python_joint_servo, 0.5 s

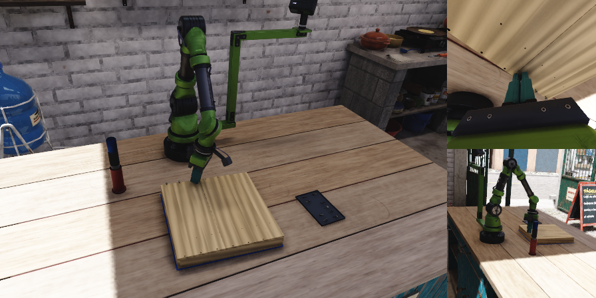R joints -4 12 -5 134 -25 49 126, 261 -39 59, -14 -16 -98, 76 -65 0, 6. Camera 1088 -319 751, -76 35 -55, 39 92 5
arm.servo_j([-0.065, 0.217, -0.084, 2.331, -0.441, 0.861, 2.204])
arm.gripper.move(0.006)

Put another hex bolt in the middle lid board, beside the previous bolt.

arm.gripper.move(0.021)
